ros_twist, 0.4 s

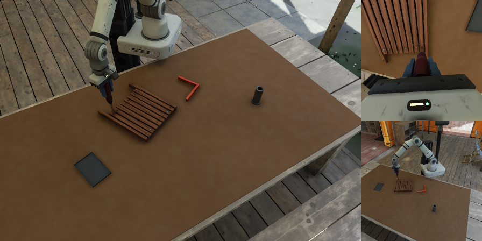R 22 -549 946, 0 0 -100, -30 -95 0, 34. Base. Camera 571 -1311 1849, -16 60 -78, 96 27 1

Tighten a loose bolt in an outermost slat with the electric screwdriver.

twist: {linear: {x: 0.000, y: 0.000, z: -0.013}, angular: {x: 0.00, y: 0.00, z: 0.00}}
gripper: {position: 0.000}
cmd_vel: {linear: {x: 0.000, y: 0.000}, angular: {z: 0.000}}
